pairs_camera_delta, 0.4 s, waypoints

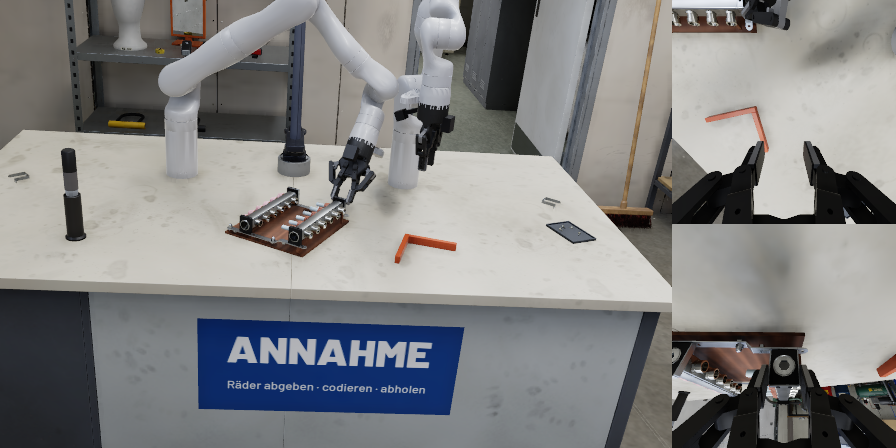R 19 -80 1914, -34 93 -16, 88 25 -39, 35. L 227 -163 1819, -7 90 42, 47 -35 81, 44. Camera 1566, 7 -90 -42

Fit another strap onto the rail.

R: position x=+0 y=+1 z=+0 rotation rx=+0.1 ry=+0.0 rz=+0.0 grip=+12 | L: position x=+0 y=+0 z=+0
